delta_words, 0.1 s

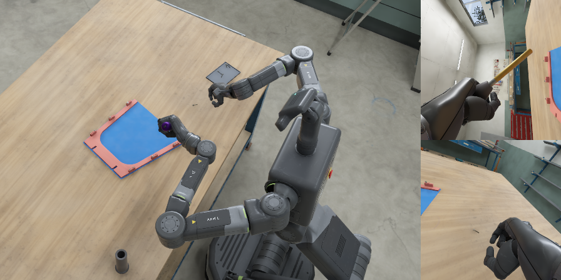R 195 1561 1342, -23 97 -7, -39 -3 92, 0, tips 18 36 106, 18 58 107, 7 44 74, -10 40 66, -21 39 59. L -37 1388 1052, -93 37 9, 10 48 -87, 0, tips 35 -61 104, 19 -35 71, 6 -34 71, -9 -30 68, -21 -29 66. Base. Camera 1631, 10 80 59, 99 -12 0

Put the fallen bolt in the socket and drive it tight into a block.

R right 0 tipaway 0t500500500i500500500m500500500r500500500l500500500 L up 1 tipaway 0t499497499i501490488m500492483r499490482l499490479 B541493500
